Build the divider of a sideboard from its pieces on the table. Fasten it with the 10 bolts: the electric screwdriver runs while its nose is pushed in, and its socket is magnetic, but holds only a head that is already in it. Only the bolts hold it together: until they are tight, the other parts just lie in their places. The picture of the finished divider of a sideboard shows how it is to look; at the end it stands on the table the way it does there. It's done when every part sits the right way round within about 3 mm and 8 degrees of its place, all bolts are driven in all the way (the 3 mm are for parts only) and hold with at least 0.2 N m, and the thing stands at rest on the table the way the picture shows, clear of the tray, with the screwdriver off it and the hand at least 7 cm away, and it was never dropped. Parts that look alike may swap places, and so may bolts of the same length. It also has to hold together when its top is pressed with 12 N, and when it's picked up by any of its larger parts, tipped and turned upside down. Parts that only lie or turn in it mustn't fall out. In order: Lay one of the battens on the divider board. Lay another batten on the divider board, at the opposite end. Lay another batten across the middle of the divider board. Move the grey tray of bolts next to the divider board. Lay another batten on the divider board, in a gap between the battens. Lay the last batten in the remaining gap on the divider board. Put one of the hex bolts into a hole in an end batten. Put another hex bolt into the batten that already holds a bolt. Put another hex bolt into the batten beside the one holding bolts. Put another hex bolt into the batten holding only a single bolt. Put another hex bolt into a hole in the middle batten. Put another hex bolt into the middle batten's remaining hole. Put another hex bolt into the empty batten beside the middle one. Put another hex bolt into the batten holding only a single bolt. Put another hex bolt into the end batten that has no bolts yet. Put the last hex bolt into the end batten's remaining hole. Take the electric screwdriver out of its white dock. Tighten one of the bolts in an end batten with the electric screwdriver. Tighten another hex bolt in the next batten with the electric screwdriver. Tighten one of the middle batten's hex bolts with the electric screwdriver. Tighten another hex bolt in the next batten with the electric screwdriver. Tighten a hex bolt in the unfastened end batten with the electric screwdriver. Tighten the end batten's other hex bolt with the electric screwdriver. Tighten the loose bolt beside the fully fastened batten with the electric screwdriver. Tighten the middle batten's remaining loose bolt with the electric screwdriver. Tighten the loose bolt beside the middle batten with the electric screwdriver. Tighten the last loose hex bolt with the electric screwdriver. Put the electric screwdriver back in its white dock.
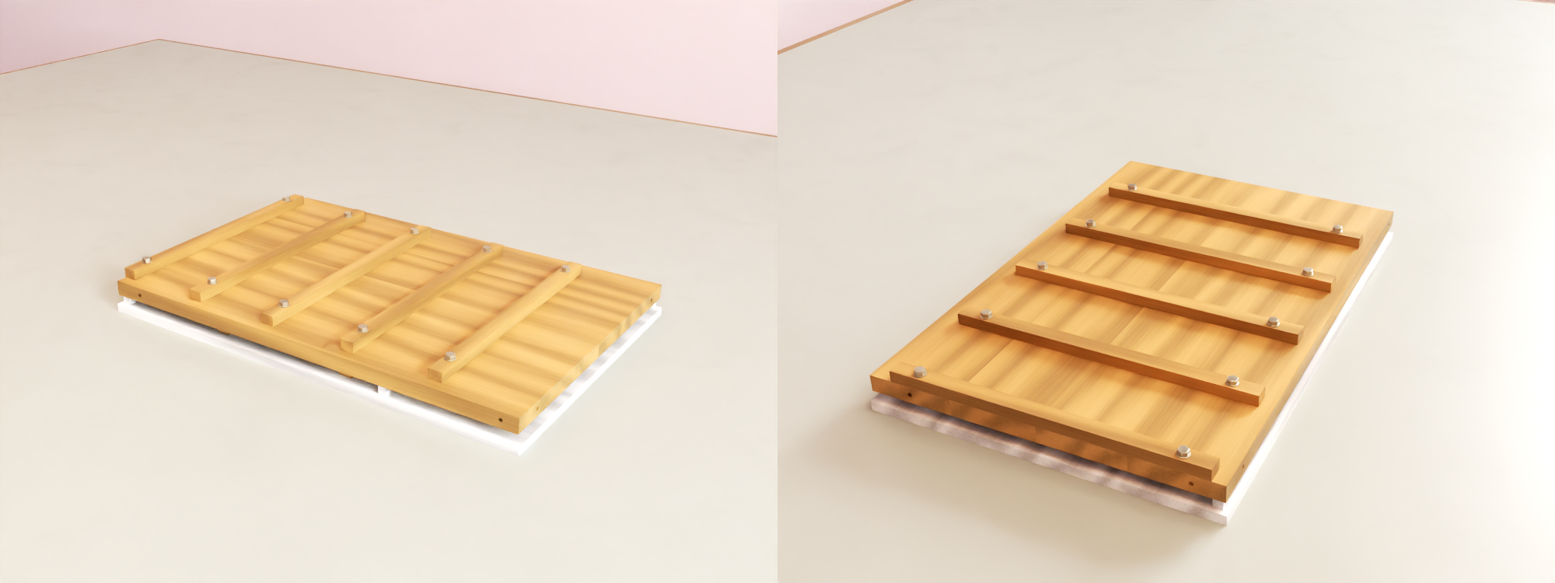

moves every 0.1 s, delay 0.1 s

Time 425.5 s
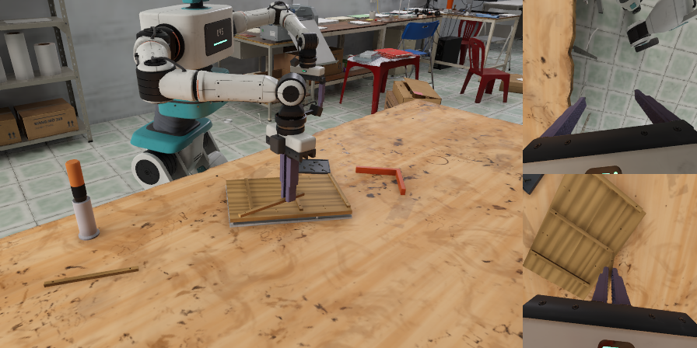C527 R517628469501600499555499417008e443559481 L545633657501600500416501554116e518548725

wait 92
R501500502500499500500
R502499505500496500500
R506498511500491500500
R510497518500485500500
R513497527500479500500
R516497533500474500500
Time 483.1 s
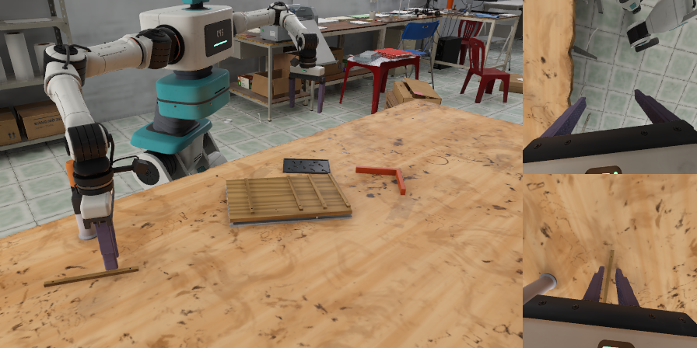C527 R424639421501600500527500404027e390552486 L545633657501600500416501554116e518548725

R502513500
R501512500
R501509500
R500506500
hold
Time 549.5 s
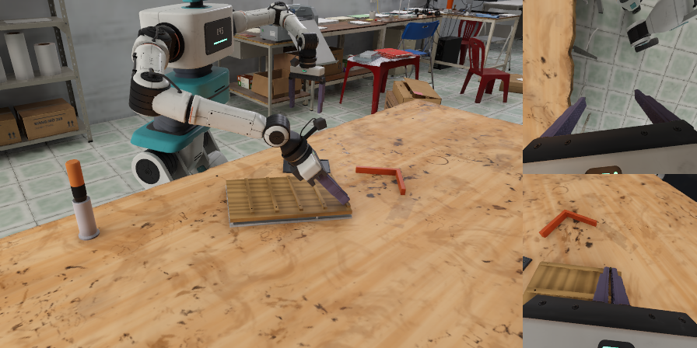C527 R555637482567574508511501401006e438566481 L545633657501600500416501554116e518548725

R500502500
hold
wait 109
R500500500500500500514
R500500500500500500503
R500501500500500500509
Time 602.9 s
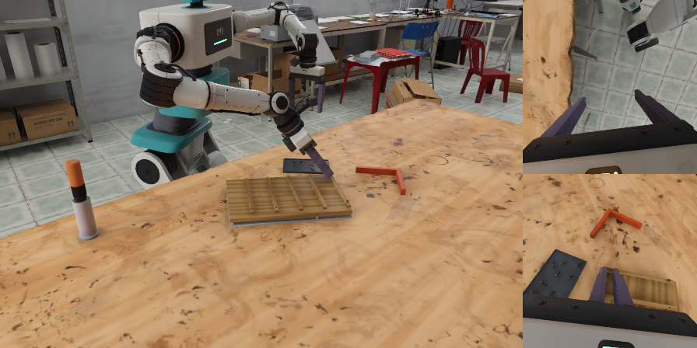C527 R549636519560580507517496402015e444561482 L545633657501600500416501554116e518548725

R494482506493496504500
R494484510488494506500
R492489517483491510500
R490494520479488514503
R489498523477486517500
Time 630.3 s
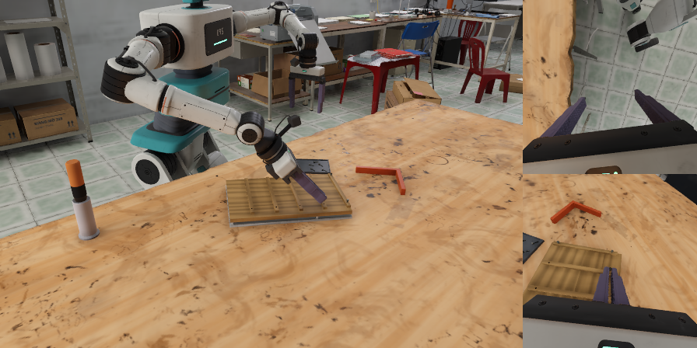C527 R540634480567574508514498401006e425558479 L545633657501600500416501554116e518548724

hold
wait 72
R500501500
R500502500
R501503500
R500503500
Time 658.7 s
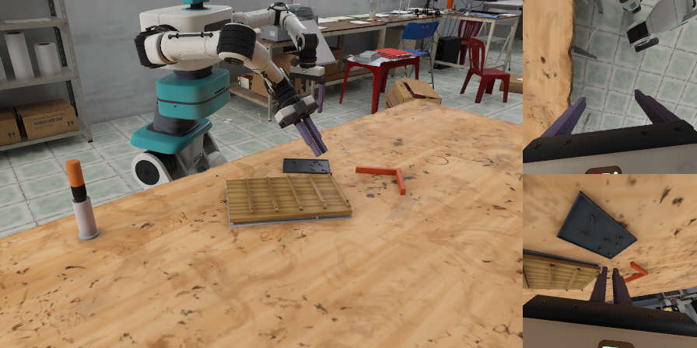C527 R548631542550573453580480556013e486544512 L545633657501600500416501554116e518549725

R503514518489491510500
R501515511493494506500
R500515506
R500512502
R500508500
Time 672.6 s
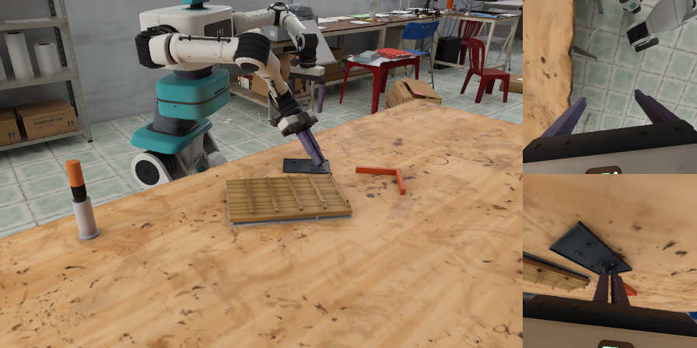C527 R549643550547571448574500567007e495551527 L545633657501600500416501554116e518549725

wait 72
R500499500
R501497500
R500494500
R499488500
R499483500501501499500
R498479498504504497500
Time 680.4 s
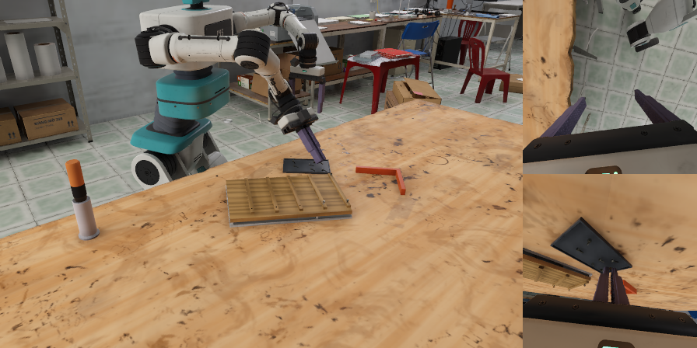C527 R549640550548571448574499567006e495549527 L545633657501600500416501554116e518549725

R497479494509508494500
R496481491514512490500
R495485488519516487500
R494490485523520485500
R493493482526522484500
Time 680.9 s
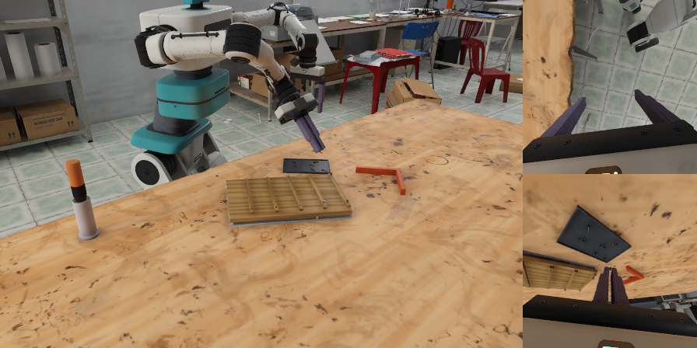C527 R547629546549575455583476550006e488544515 L545633657501600500416501554116e518549725

R493495482527523485500e466507461
R493496482528524486500
R493497482529525487500
R492498482529525488500
R492498482529525490500
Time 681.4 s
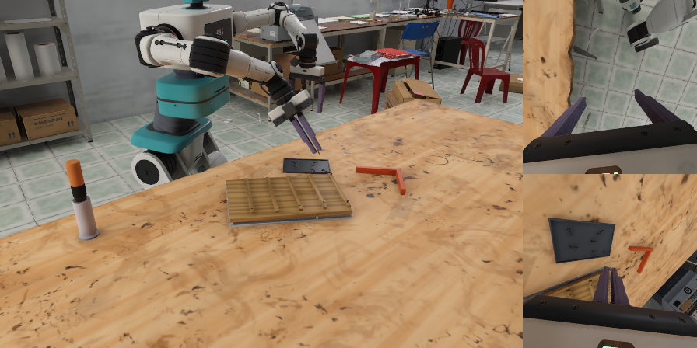C527 R543626536554580473580442489006e469549494 L545633657501600500416501554116e518548725

R492499482529526492500
R492499482529526493500e459508483
R492500482529526494500
R492501482530526496500
R493503482528524497500
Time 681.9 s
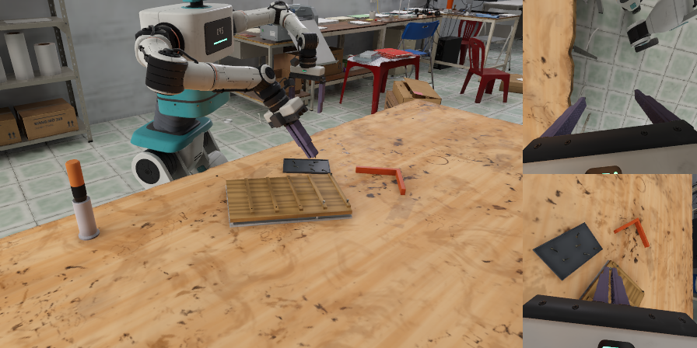C527 R538626526557582491550457425006e446555482 L545633657501600500416501554116e518548724

R494505484525522498500
R495508488522518499500
R497511491516513500500
R498512494510509500500
R498513497505505500500
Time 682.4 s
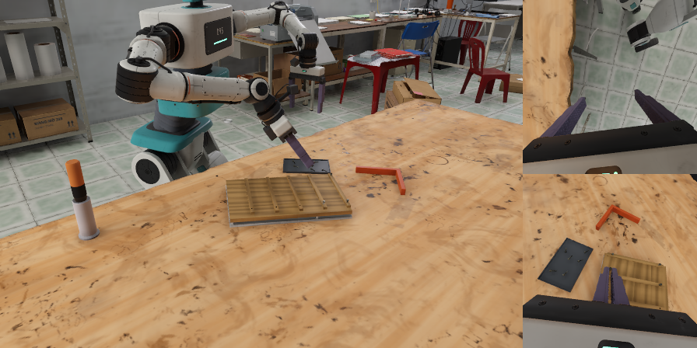C527 R535629518558581506516496401006e432558479 L545633657501600500416501554116e518548724

R498512500
R499508501
R500505500
R500502500
hold
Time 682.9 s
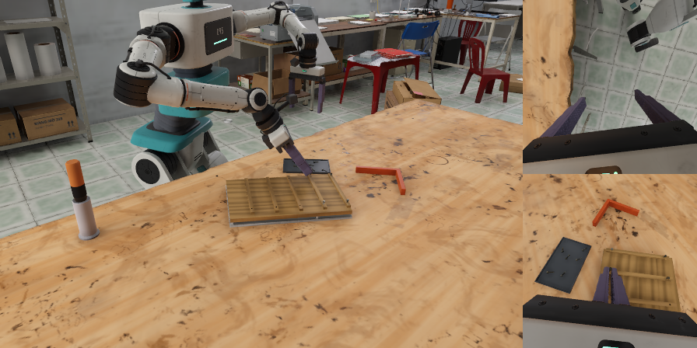C527 R535635517558581507512500401006e431560479 L545633657501600500416501554116e518548724

hold
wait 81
R500501500
R500502500
R500503500
R500503500
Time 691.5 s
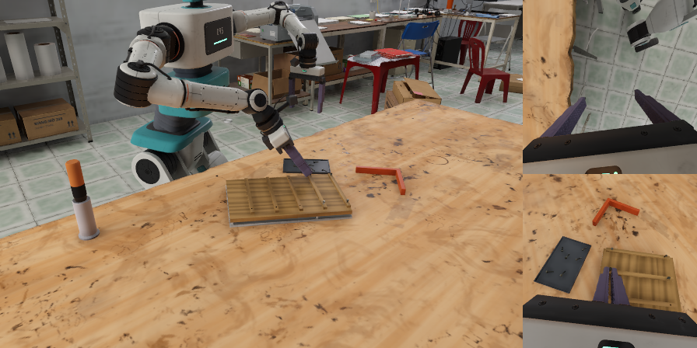C527 R535635517558581507512500401006e431560479 L545633657501600500416501554116e518548724

R500503500
R500503500
R500504500
R499503500
R499503500
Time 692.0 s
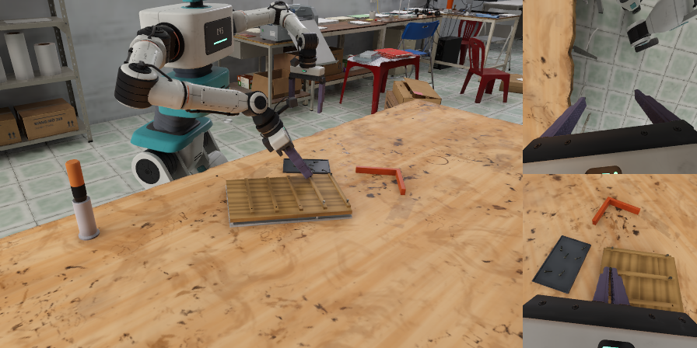C527 R535637517559581507512500401006e431561479 L545633657501600500416501554116e518548724

hold
hold
hold
hold
hold
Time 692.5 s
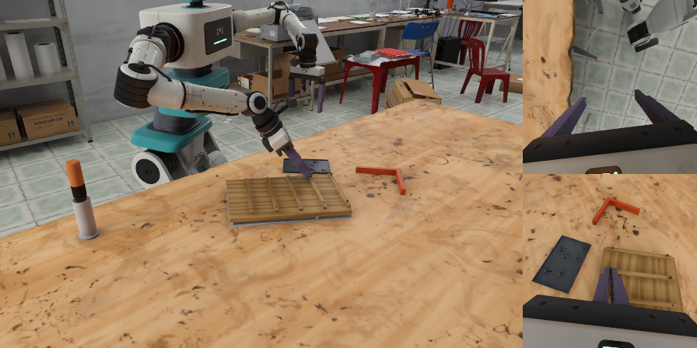C527 R535637517559580507512500401006e431561479 L545633657501600500416501554116e518548724

hold
hold
hold
hold
hold
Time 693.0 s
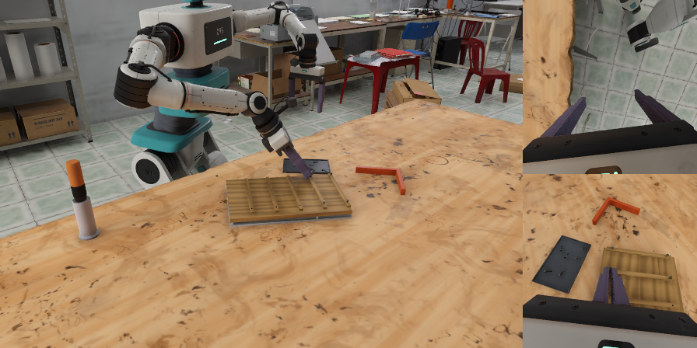C527 R535637517559580507512500401006e431561479 L545633657501600500416501554116e518548724

hold
hold
hold
hold
hold
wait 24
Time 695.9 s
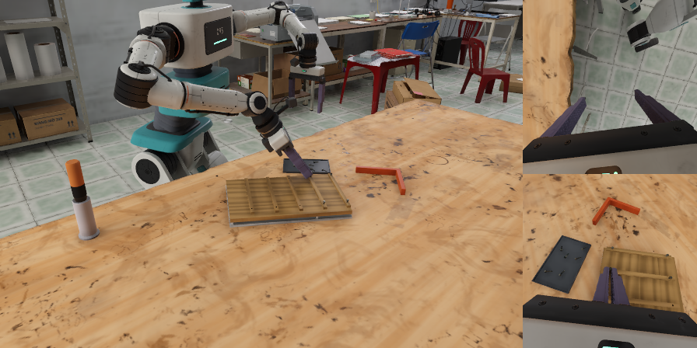C527 R535637517559580507512500401006e431561479 L545633657501600500416501554116e518548724

hold
hold
hold
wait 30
R499502500
R499501500
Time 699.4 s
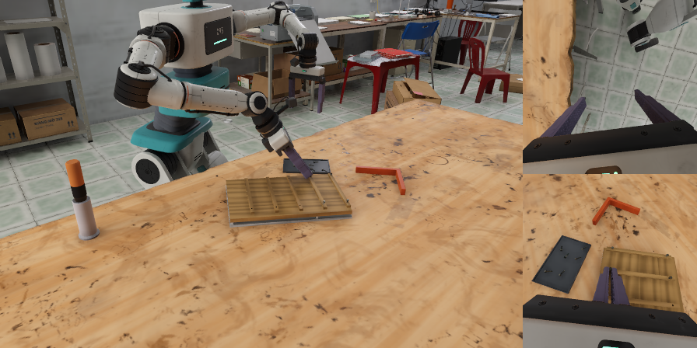C527 R535637517559580507512500401006e431561479 L545633657501600500416501554116e518548724

R499499500
R500497500
R500497500
hold
R500500500
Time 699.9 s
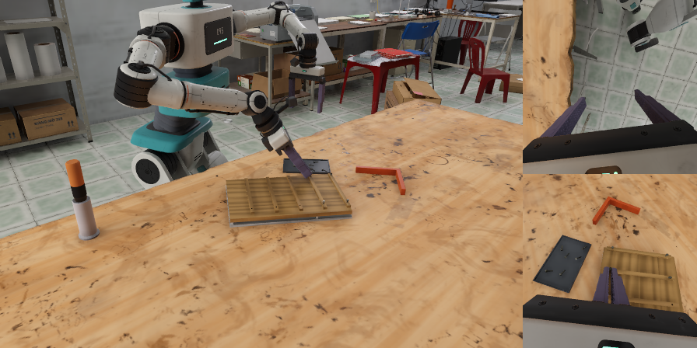C527 R534636517558581507512500401006e431561479 L545633657501600500416501554116e518548724

R500501500
R500502499
R500503499
R500503500
R500503500
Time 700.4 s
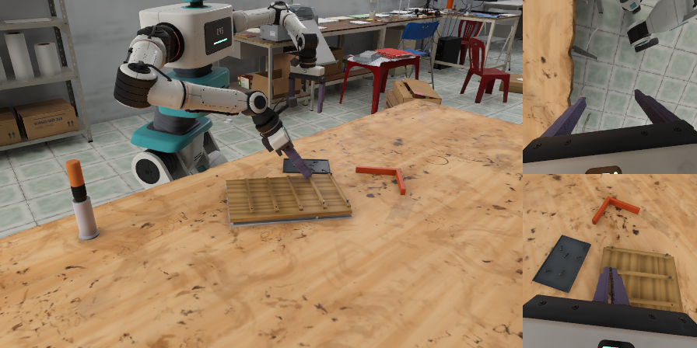C527 R534637517558581507512500401006e431561479 L545633657501600500416501554116e518548724

hold
hold
R499503500
hold
hold
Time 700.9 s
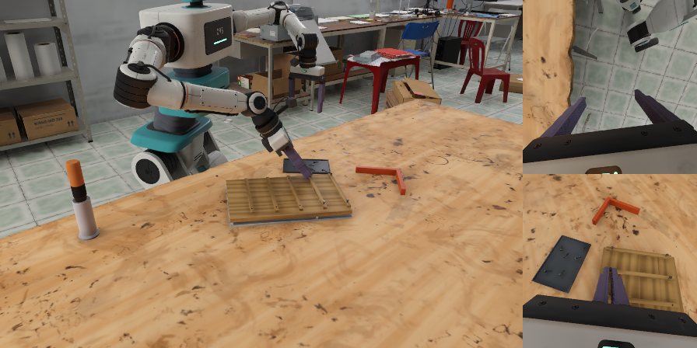C527 R534637517559580507512500401006e431561479 L545633657501600500416501554116e518548724

hold
hold
hold
hold
hold
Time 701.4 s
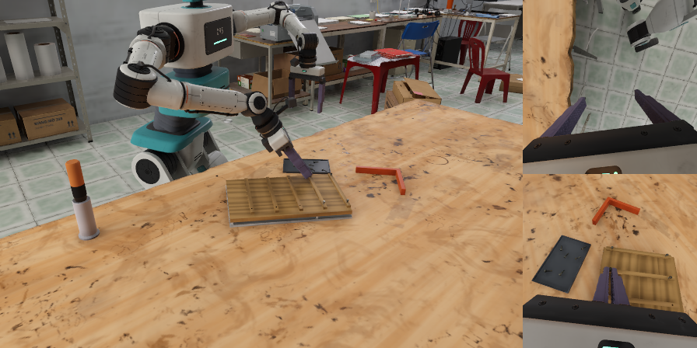C527 R534637517559580507512500401006e431561479 L545633657501600500416501554116e518548724

hold
hold
hold
hold
hold
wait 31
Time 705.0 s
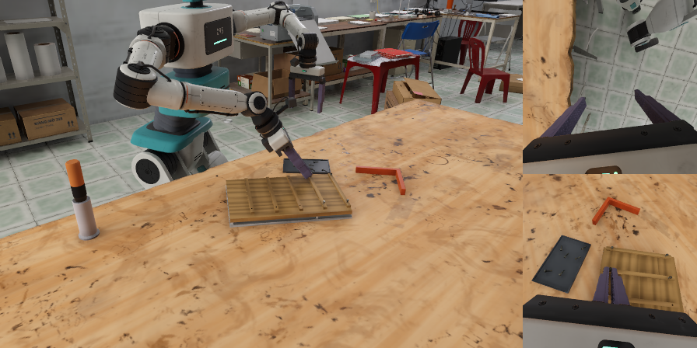C527 R534637517559580507512500401006e431561479 L545633657501600500416501554116e518548724

hold
hold
hold
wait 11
R499502500
R499500500
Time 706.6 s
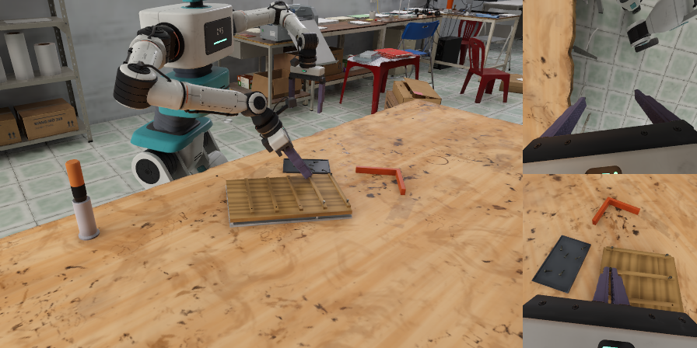C527 R534637517559580507512500401006e431561479 L545633657501600500416501554116e518548724

R500499500
R500498500
hold
R501499500
hold
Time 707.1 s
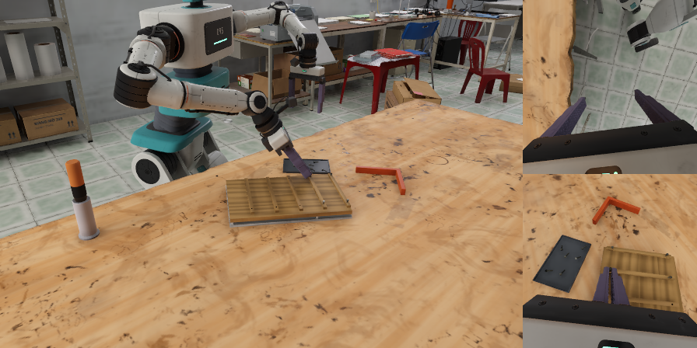C527 R534636517558581507512500401006e431561479 L545633657501600500416501554116e518548724

R500501500
R500502500
R500503500
hold
R499501500
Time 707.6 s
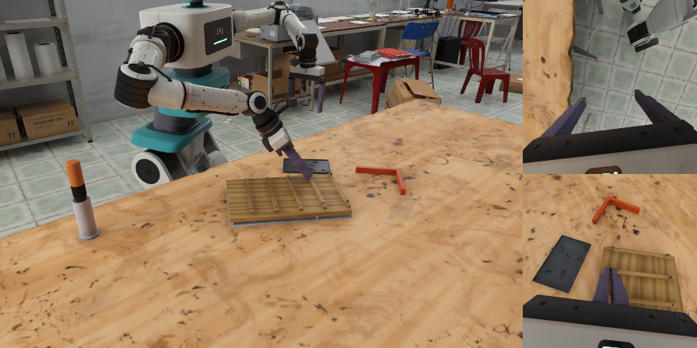C527 R534637517558581507512500401006e431561479 L545633657501600500416501554116e518548724

R499501500
hold
hold
hold
hold
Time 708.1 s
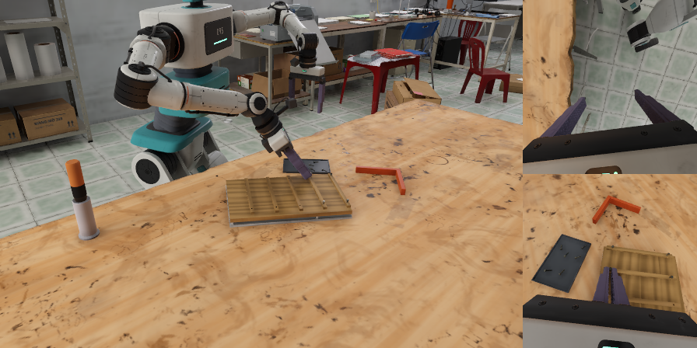C527 R534637517558581507512500401006e431561479 L545633657501600500416501554116e518548724

hold
hold
hold
hold
hold
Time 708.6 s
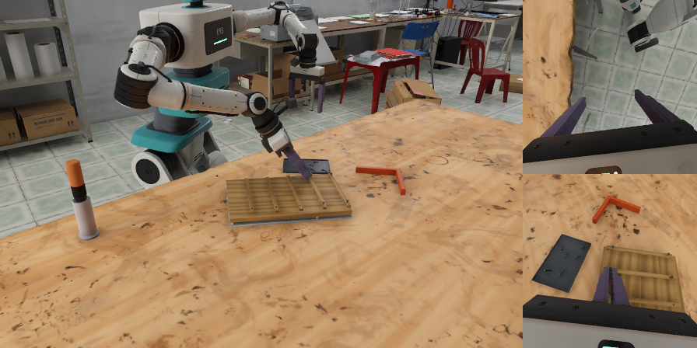C527 R534637517558581507512500401006e431561479 L545633657501600500416501554116e518548724

hold
hold
hold
hold
hold
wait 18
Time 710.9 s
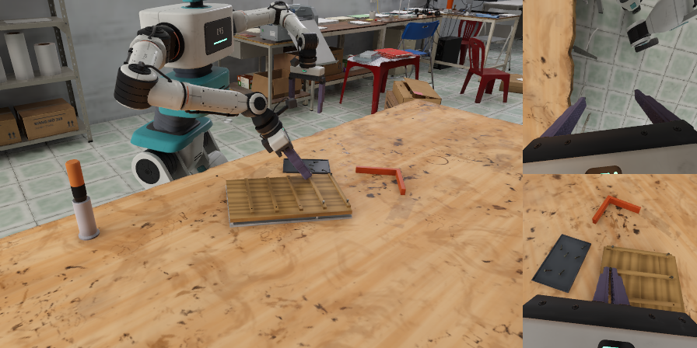C527 R534637517558581507512500401006e431561479 L545633657501600500416501554116e518548724

hold
hold
hold
hold
hold
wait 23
